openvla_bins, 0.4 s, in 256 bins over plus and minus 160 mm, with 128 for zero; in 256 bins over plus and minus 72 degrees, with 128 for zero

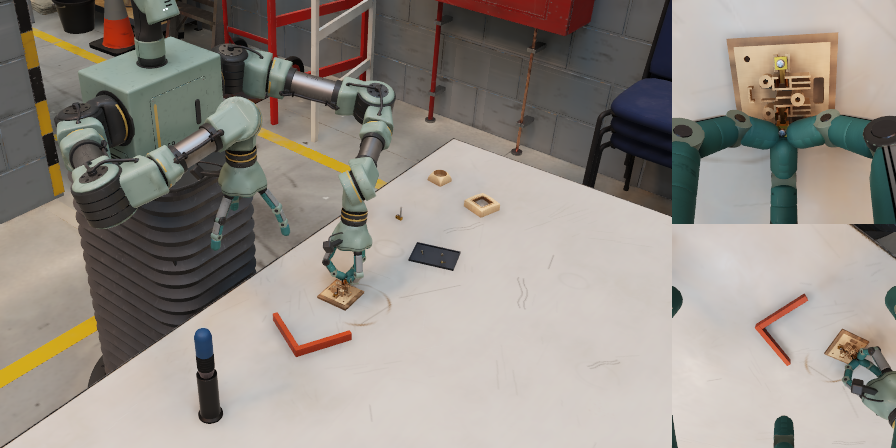R -182 3 1639, -1 83 56, 62 -43 65, 142, tips 0 -82 147, 71 41 147, -71 41 147. L 27 130 1904, -9 91 41, -99 -13 8, 2, tips 0 11 133, 9 -7 134, -3 -2 130. Base. Camera 1204, 2 -83 -56

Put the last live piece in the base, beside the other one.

128 128 128 128 128 128 255 128 128 128 128 128 128 128 128 128 129 129 128 128 128 127 0 128 128 128 128 128 128 128 128 128 128 128 128
